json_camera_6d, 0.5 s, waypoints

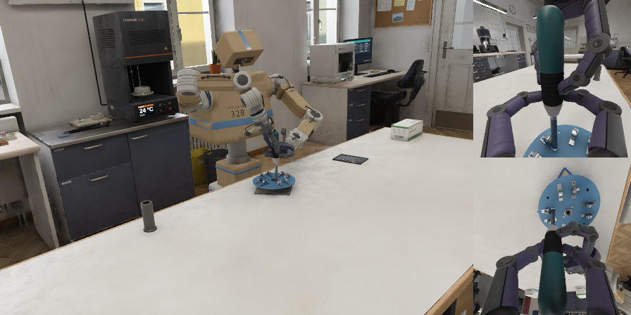R 155 -32 1551, 43 81 39, -33 -27 91, 24, tips 0 -19 145, 0 21 146. L 154 -4 1551, -43 30 -85, -90 -8 42, 24, tips 0 22 129, 0 -19 130. Base. Camera 643, -7 -95 -31
{"right": {"position": [0.155, -0.032, 1.551], "rotation": [-0.843, 0.517, -0.151, -0.326, -0.267, 0.907], "gripper": 0.024, "thumb": [0.000, -0.019, 0.145], "index": [0.000, 0.021, 0.146]}, "left": {"position": [0.154, -0.004, 1.551], "rotation": [-0.061, -0.952, -0.300, -0.903, -0.075, 0.424], "gripper": 0.024, "thumb": [0.000, 0.022, 0.129], "index": [0.000, -0.019, 0.130]}, "base": [0.000, 0.000, 0.000]}

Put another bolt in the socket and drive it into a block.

{"right": {"position": [0.156, -0.029, 1.552], "rotation": [-0.843, 0.515, -0.151, -0.326, -0.268, 0.907], "gripper": 0.009, "thumb": [0.000, 0.008, 0.132], "index": [0.000, -0.019, 0.123]}, "left": {"position": [0.155, -0.002, 1.552], "rotation": [-0.062, -0.951, -0.303, -0.904, -0.075, 0.422], "gripper": 0.009, "thumb": [0.000, 0.006, 0.121], "index": [0.000, 0.007, 0.114]}, "base": [0.000, 0.000, 0.000]}
